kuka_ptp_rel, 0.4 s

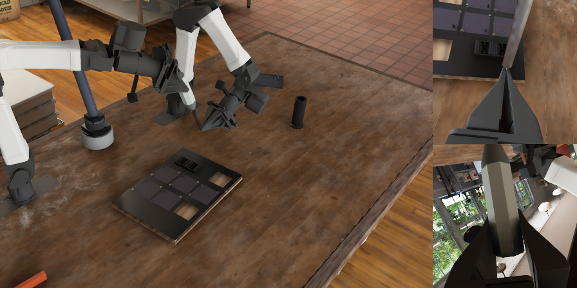R joints 59 -6 103 12 89 13, 289 102 280, 48 82 -32, -80 55 22, 34. L joints -13 7 132 60 34 67, 290 185 101, 1 -85 -53, -100 -1 -1, 1. Camera 1034 -653 883, -51 62 -60, 75 66 4

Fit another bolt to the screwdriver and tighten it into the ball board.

R: GRIP(23.8)
L: PTP_REL {A1 0.05, A2 -0.04, A3 -0.02, A4 -0.01, A5 0.06, A6 0.02}
L: GRIP(14.7)
